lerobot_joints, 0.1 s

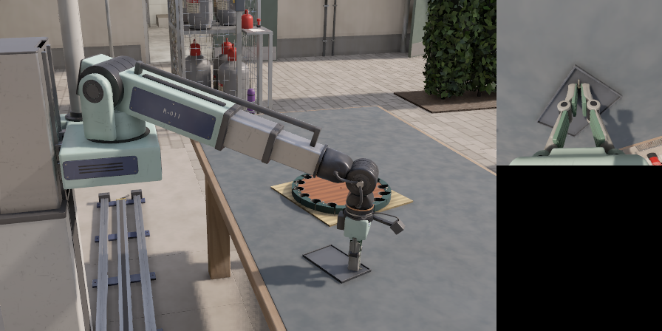R joints 30 74 94 94 1 -75 3, 587 -306 19, -1 2 -100, -55 -84 -1, 6. Torso joints 695. Base. Camera 83 -1375 728, 21 91 -37, 97 -22 -1
{"j1.pos": 29.9, "j2.pos": 73.9, "j3.pos": 93.7, "j4.pos": 93.7, "j5.pos": 0.7, "j6.pos": -74.9, "j7.pos": 3.2, "grip.pos": 6, "t1.pos": 695.0, "forward.pos": 0.0, "left.pos": 0.0, "turn_left.pos": 0.0}

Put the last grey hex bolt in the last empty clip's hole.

{"j1.pos": 29.8, "j2.pos": 76.0, "j3.pos": 93.5, "j4.pos": 93.5, "j5.pos": 2.3, "j6.pos": -78.2, "j7.pos": 4.0, "grip.pos": 0, "t1.pos": 695.0, "forward.pos": 0.0, "left.pos": 0.2, "turn_left.pos": 0.0}
